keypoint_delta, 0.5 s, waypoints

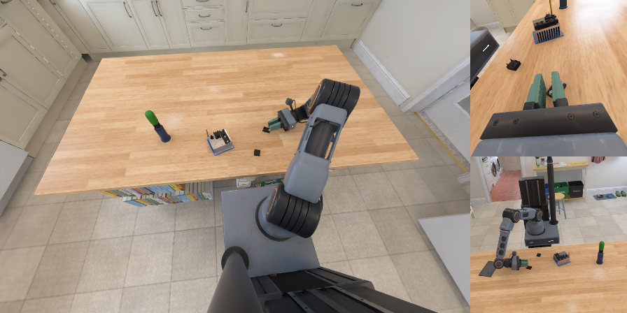R 178 608 494, -93 27 -27, -28 0 96, 14. Base. Camera 654, 0 88 47, 100 0 0

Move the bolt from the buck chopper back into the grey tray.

R499511502502499497501499497 B500500500
